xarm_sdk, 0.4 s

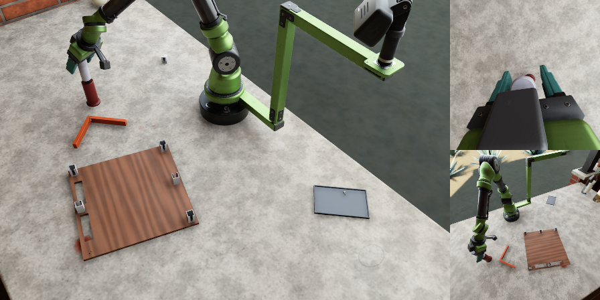R 344 -321 159, 20 -54 -82, -94 -34 0, 62. Camera 659 857 970, -41 -54 -74, -79 61 0
arm.set_servo_cartesian([344.5, -320.9, 159.1, -179.8, -34.9, -70.0])
arm.set_gripper_position(558)

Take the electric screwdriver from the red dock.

arm.set_servo_cartesian([345.2, -323.3, 158.8, -179.7, -35.0, -70.0])
arm.set_gripper_position(196)
